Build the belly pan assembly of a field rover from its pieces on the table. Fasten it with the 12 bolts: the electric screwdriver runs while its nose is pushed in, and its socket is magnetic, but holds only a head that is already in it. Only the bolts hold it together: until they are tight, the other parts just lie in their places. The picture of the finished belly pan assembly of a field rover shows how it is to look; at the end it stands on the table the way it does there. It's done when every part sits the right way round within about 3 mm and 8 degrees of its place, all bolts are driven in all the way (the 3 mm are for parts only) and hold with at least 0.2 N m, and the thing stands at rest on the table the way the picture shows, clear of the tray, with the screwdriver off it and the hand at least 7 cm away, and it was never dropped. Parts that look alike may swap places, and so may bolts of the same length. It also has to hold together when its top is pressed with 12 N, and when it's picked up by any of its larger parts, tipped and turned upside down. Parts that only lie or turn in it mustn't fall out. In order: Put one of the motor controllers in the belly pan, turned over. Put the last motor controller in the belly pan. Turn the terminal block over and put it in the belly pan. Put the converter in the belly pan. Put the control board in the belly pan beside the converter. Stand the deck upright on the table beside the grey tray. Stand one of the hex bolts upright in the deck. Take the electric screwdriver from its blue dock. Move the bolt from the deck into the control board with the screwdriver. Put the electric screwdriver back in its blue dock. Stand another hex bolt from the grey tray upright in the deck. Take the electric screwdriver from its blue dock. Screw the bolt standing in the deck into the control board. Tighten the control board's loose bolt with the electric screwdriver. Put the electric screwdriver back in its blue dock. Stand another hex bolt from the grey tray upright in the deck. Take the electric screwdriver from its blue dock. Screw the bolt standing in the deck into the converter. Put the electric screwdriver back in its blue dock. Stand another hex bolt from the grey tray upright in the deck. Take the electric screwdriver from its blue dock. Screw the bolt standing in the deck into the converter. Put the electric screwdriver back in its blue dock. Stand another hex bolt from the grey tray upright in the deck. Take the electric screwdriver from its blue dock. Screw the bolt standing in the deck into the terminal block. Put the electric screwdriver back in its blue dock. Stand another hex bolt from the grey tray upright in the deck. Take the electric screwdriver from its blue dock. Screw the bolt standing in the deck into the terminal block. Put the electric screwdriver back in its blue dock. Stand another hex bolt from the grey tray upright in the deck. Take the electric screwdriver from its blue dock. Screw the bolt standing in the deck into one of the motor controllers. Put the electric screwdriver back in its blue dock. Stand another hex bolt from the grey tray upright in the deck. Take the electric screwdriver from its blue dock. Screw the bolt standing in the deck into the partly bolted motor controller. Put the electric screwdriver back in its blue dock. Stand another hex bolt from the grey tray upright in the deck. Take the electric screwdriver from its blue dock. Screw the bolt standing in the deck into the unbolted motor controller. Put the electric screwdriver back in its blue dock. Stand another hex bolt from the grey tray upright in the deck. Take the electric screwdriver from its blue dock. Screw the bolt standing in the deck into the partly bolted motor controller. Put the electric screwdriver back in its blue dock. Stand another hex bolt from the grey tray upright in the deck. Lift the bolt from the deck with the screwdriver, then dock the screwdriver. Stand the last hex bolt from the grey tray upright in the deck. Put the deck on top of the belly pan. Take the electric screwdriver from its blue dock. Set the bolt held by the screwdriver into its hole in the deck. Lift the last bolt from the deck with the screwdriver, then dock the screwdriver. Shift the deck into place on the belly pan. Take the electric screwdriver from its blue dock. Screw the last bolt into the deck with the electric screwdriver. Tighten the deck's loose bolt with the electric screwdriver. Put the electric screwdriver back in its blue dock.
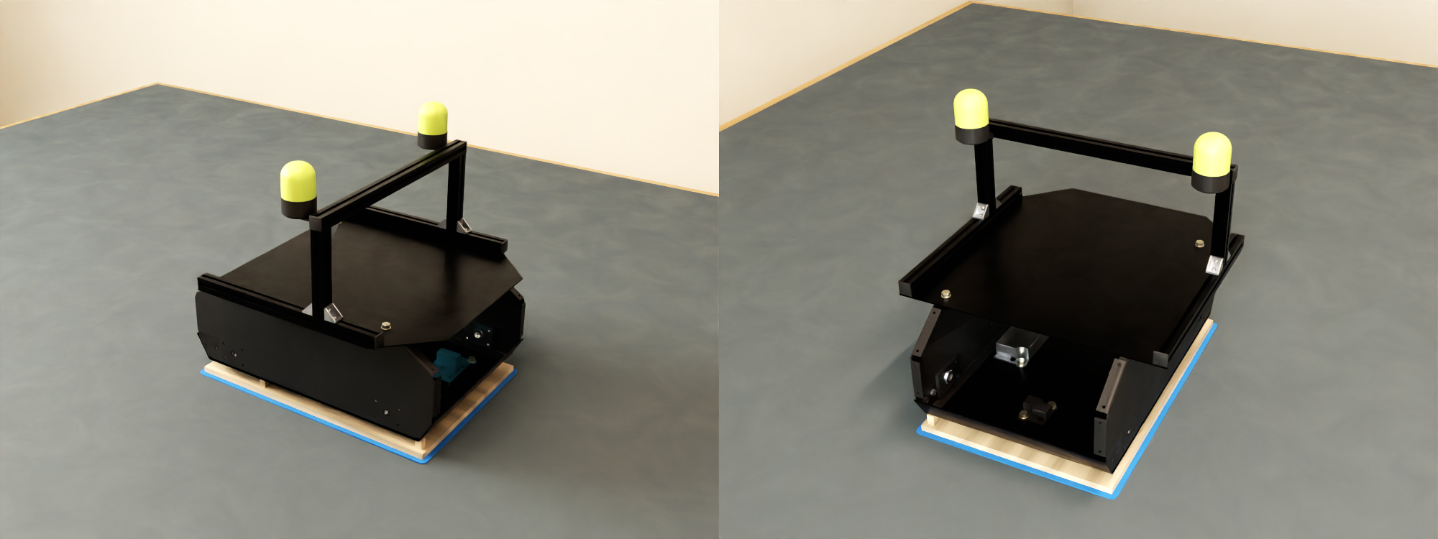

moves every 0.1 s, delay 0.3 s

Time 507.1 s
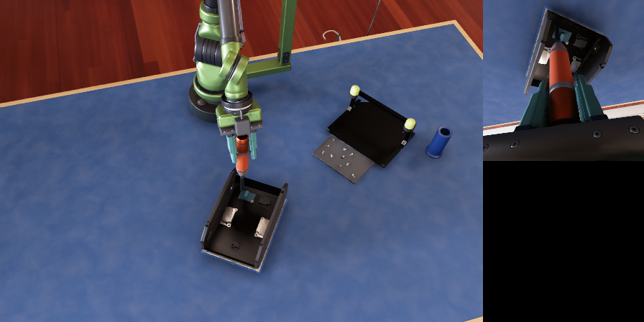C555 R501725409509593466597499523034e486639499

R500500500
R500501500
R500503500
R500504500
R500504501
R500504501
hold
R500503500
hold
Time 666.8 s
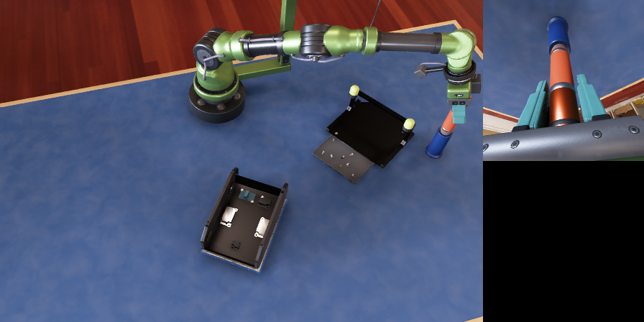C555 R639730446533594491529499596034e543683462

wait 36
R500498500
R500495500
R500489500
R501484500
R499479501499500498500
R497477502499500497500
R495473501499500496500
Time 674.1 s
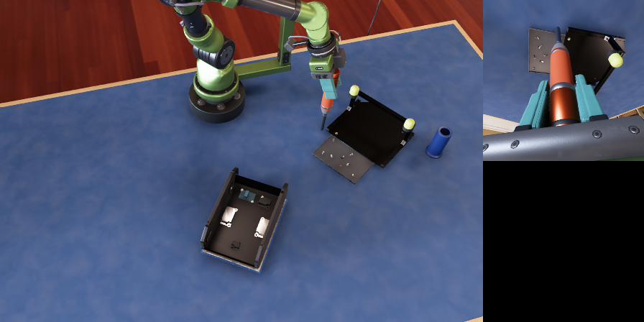C555 R559722460533594488534500594034e465647464

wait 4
R501500500
R507501501
R513503502
R518506503
R520507503e525495505
R519507502
R516507501
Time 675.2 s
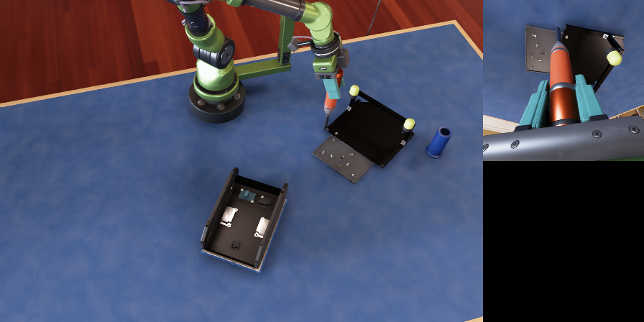C555 R561723460533594488534500594034e469646465

R509505500
R502502500
R500501500
R500500500
hold
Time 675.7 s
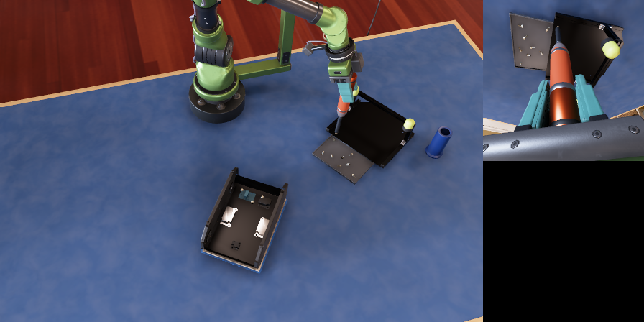C555 R571727461533594488534500594034e480644467

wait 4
R500500500
R500501500
R501502500
R501502500
R500503500
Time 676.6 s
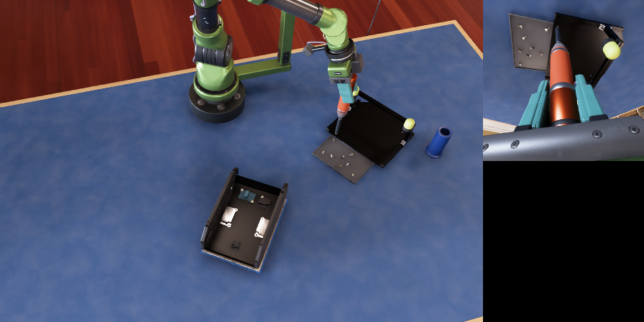C555 R571728461533594488534500594034e480644467

hold
R500503500
R500504500
R500504499
hold
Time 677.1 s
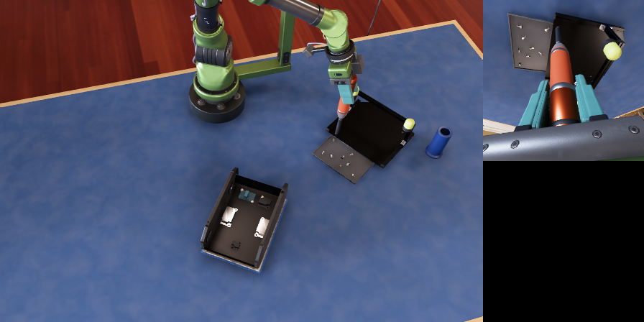C555 R571729461533594488534500594034e481644467

hold
R500503500
R499503501
hold
R498502501
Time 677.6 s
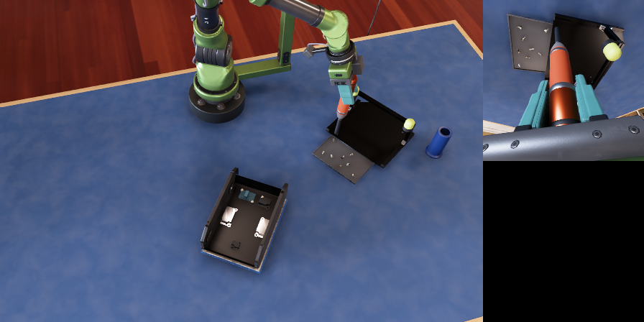C555 R571729461532594489534499594034e481644467

hold
R497502500
R497502499
hold
R499502499
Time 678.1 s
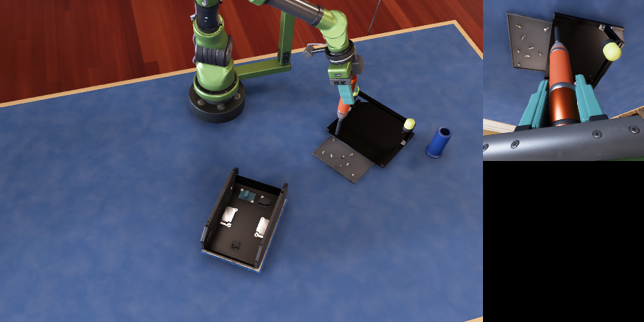C555 R571729461534593488534500594034e481644467

hold
R499502499
R499503500
R499501500
R499497500
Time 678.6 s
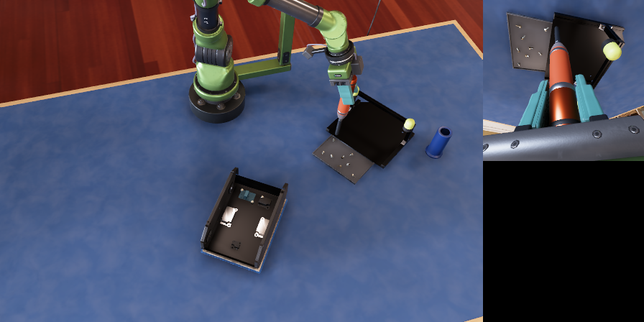C555 R571729461534593489534499594034e481644467

R499494500
R499491500
R495489500
R487489500
R479490500
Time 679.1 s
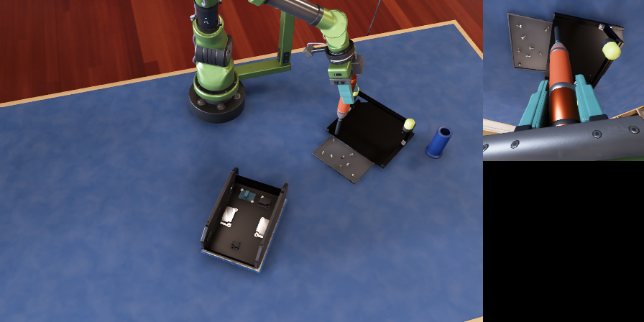C555 R571728461533594488534499594034e481644467

R473492499
R477494498
R489497499
hold
hold
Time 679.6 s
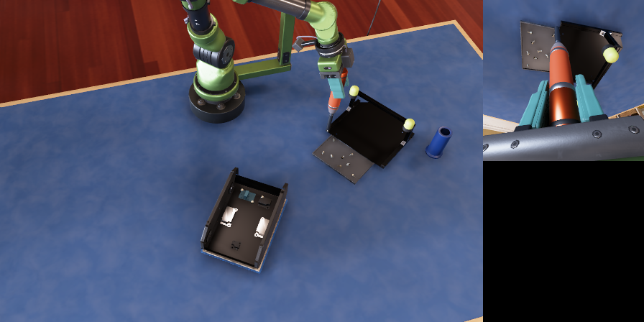C555 R562723461533594488534500594034e469645465

hold
hold
hold
hold
hold
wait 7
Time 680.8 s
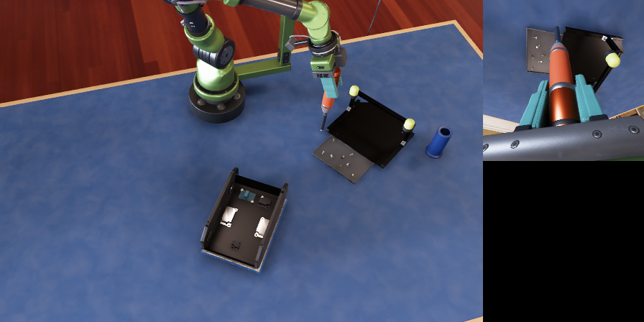C555 R560723461533594488534500594034e466646464

R500495499
R499489498500501500500
R496480492500503500500e491505493
R494472485500505500500e488510485
R491468476500508500500e486512483
R487467469500511500500e486512484
R484470464500513499500e486514483
R482474461500514499500e487513486
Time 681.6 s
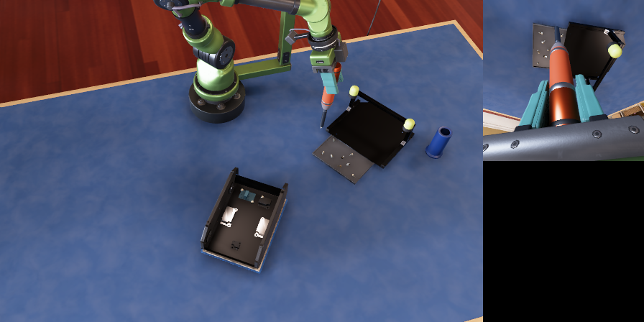C555 R558714457532594487538500592034e463648461

R480478459500515500500e489511490
R478482459500516500500e490511490
R476486460500516500500e489511491
R474489460500516500500e489511492
R472493459499516500500e488513491
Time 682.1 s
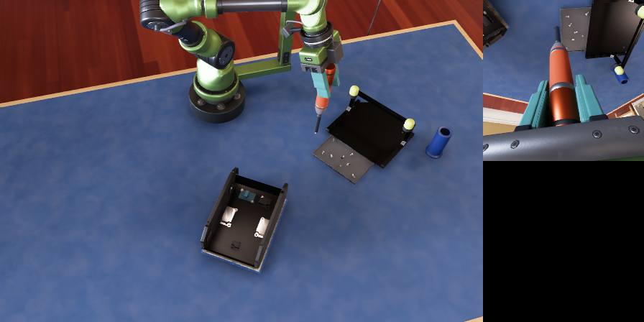C555 R549699437529594480559499581034e456655453

R470497458499516500500e488514491
R469502460500516500500e488515491
R469507462500515500500e487515492
R470513466500514500500e487518491
R472519471500513500500e486523488
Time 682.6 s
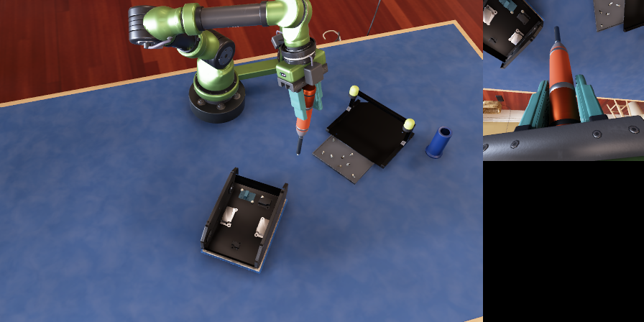C555 R534694415522593471580499559034e449662448

R479526480500510500500e487525487
R488533489500506500500
R494535496
R497534499
R499528500e494516493
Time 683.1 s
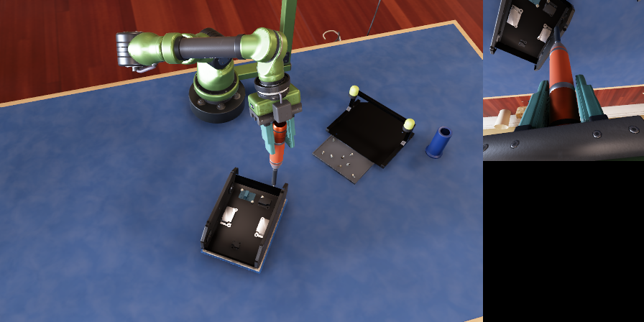C555 R519703398514593467593499538034e441674442

R500520501
R500510501
R500503500
hold
hold
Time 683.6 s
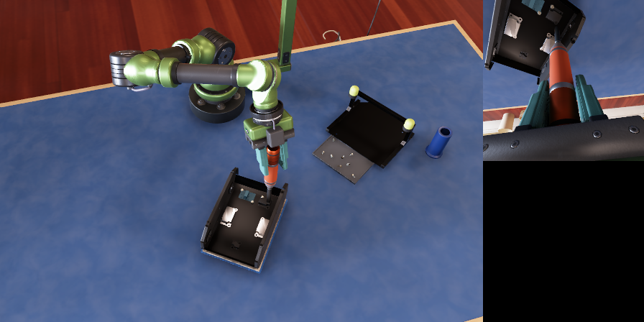C555 R518720397514593467593499536034e437683439

hold
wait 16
R500501500
R500505500
R499507500
R499506500
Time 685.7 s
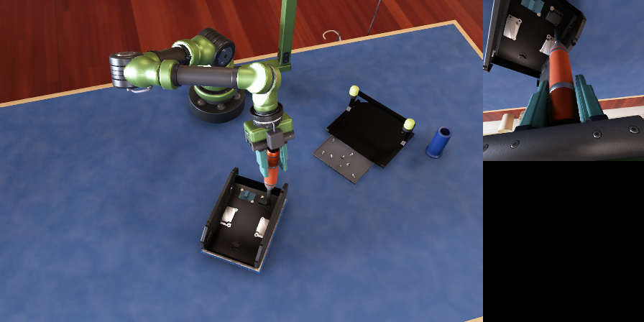C555 R518721397514593467593499536034e437683439

R500504499
R501503499
R501502500
R500502501
R500502500
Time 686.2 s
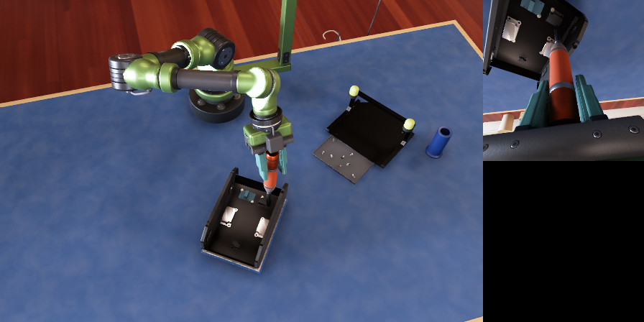C555 R518724397514593467593499536034e437685438

R499501500
hold
R500500501
hold
hold
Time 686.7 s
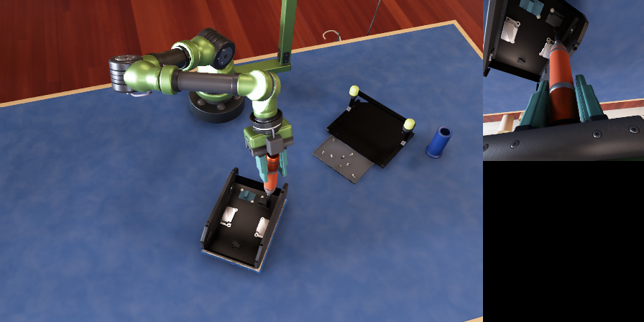C555 R518726397514593467593499536034e436685438

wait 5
R499500500
R499501500
R499500499
hold
R500500499
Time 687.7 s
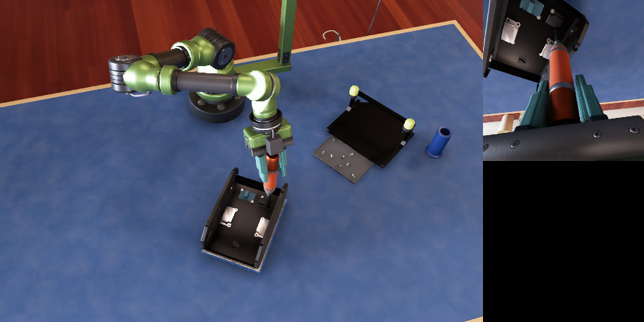C555 R518726397514593467593499536034e436685438

hold
R501500500
hold
R501500501
hold
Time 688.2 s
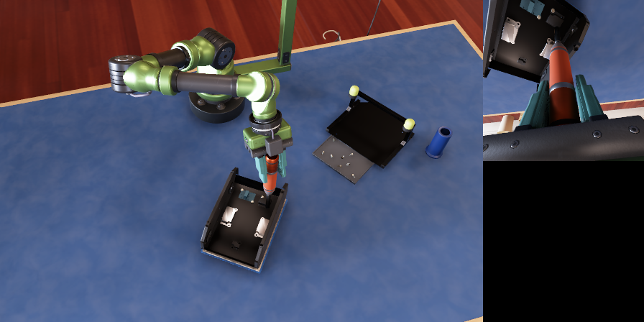C555 R517726397514593467593499536034e436686438

hold
R499501500
hold
hold
hold
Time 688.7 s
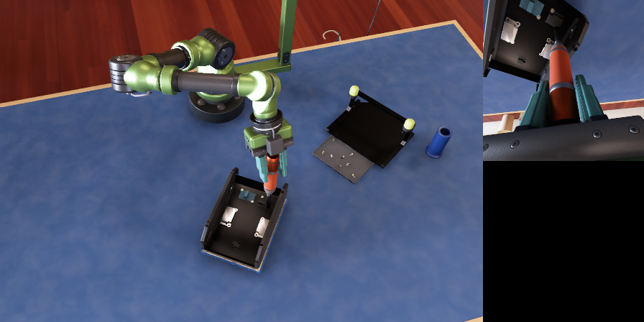C555 R518726397514593467593499536034e436685438

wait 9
R500502500
R500504500
R500505500
R500505500
R499505500
hold
R499504499
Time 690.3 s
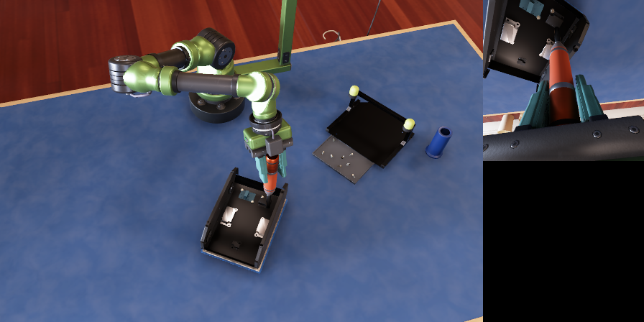C555 R518727397514593467593499536034e436686438

R500504498
hold
R501503499
R501503500
hold
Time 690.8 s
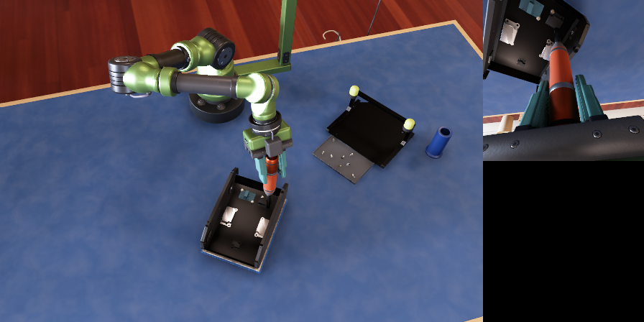C555 R517727397514593467593498536034e436686438

R500504500
R499504501
hold
hold
R500503499
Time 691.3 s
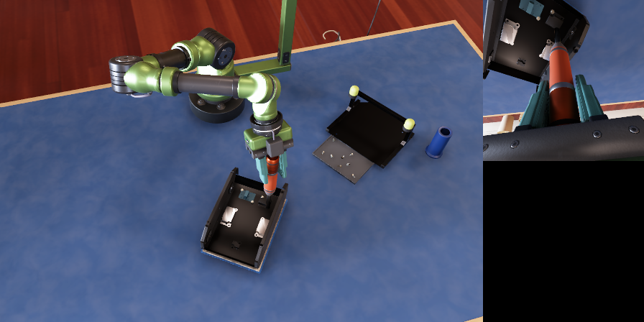C555 R518727397514593467593499536034e436686438

Re501505497
hold
hold
hold
hold
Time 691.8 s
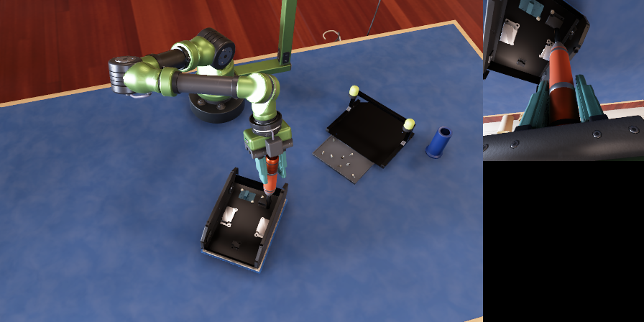C555 R518728397514593467593499536034e436687438

hold
hold
hold
hold
R499503500
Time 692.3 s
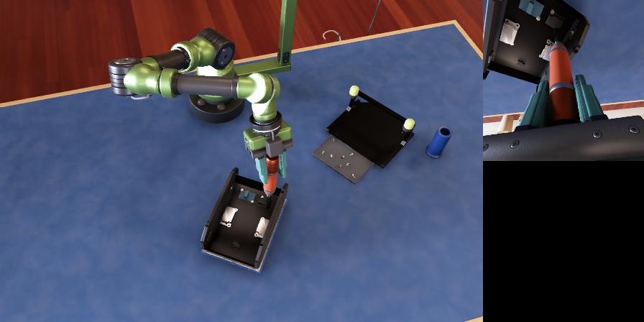C555 R518728397514593467593499536034e436687438

hold
hold
hold
hold
hold
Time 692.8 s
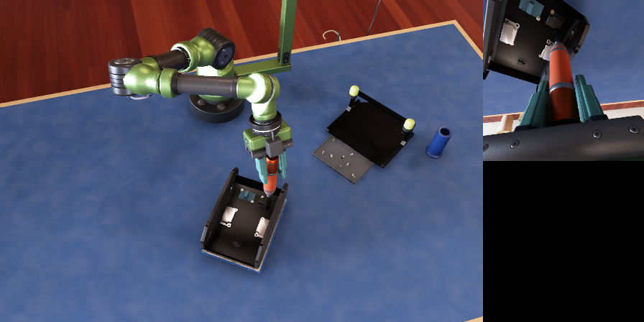C555 R518728397514593467593499536034e436687438

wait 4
R500501500
R500498500
R500495500
R500493500
R500491500
hold
hold
R500499500
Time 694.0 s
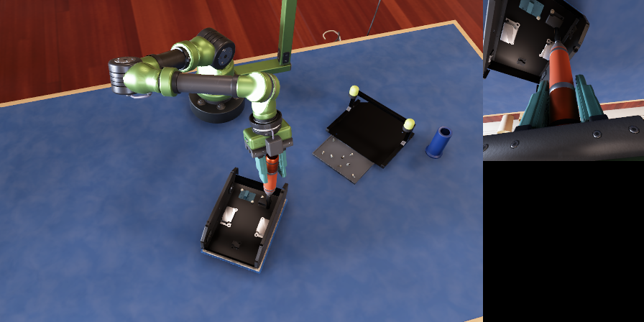C555 R518727397514593467593499536034e436686438

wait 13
R500496500
R500490499
R500482499
R500473501
R501466501e507483506
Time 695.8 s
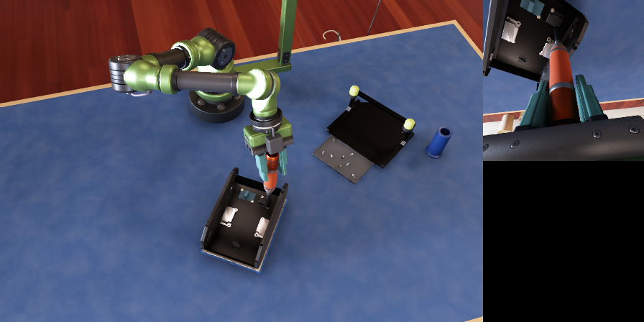C555 R518725397514593467593499536034e436685438

R502462500
R508466501500498500500
R519475502499496500500
R531484503499493500500e524492490
R541492504499491500500
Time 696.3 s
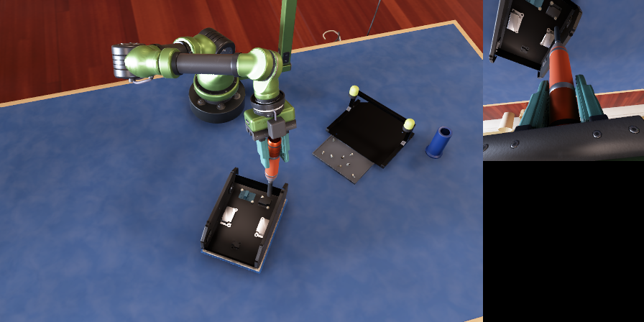C555 R518712397514593467593499536034e440677441

R547498506499490499500
R549501509498489499500e533500485
R549501511499489499500
R548499511499489499500
R547498513499489499500e536501491
